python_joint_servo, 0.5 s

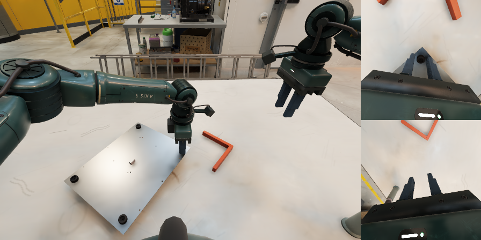R joints 98 56 -83 96 -84 103 -50, 471 -298 232, 0 0 -100, 100 1 0, 34. L joints 95 4 -111 74 -79 72 -23, 490 -22 63, 0 0 -100, -100 0 0, 31. Torso joints 325. Base. Camera 114 -3 502, 76 -3 -65, -3 -100 0
right.servo_j([1.711, 0.975, -1.446, 1.674, -1.463, 1.803, -0.864])
right.gripper.move(0.034)
left.servo_j([1.659, 0.077, -1.933, 1.290, -1.378, 1.258, -0.398])
left.gripper.move(0.031)
torso.move(0.325)
base.move(0.000, 0.000, 0.000)

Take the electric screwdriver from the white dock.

left.servo_j([1.671, 0.081, -1.926, 1.296, -1.372, 1.268, -0.398])
left.gripper.move(0.035)
